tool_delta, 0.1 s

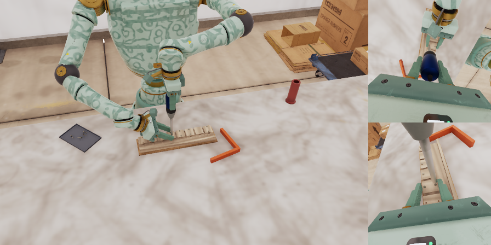R -58 917 903, 79 59 19, 24 0 -97, 40. L -45 745 892, -2 100 0, -23 0 97, 37. Base. Camera 1711, 0 69 73, 100 0 0

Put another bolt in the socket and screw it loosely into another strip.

R500499500500500500461 L500499486500500500490 B500500500
